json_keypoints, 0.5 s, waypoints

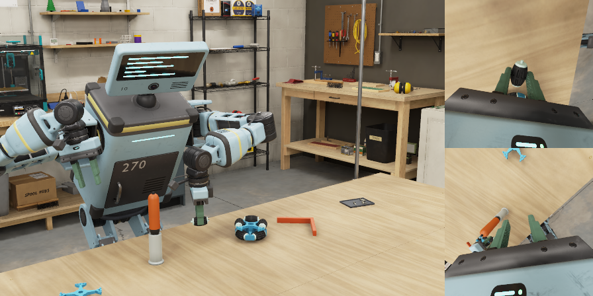R 392 -337 272, 16 16 -97, -67 -71 -23, 39. L 427 17 90, -7 7 -100, -88 46 9, 32. Base. Camera 1826 -922 707, -78 58 -22, 60 80 -1
{"right": {"points": [372.0, -355.4, 389.2, 411.3, -316.0, 278.9, 372.1, -357.6, 265.7]}, "left": {"points": [436.0, 8.7, 209.5, 404.5, 28.5, 92.5, 450.2, 4.9, 87.6]}, "base": [0.0, 0.0, 0.000]}

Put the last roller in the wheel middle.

{"right": {"points": [372.0, -355.2, 389.1, 411.4, -316.0, 278.8, 372.2, -357.6, 265.6]}, "left": {"points": [518.0, 102.9, 205.6, 484.6, 133.8, 94.1, 499.0, 121.3, 88.1]}}
